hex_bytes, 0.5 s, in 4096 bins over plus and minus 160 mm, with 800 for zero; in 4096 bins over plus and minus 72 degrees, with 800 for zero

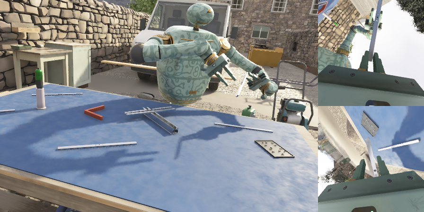R 354 198 1081, 73 66 -18, -54 72 44, 34. L 509 197 1270, -83 -37 -41, 54 -72 -44, 14. Base. Camera 457, 3 31 95, 100 -9 0

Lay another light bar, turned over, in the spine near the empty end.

800808A5F800800800B13800800800800800800FFF800800800
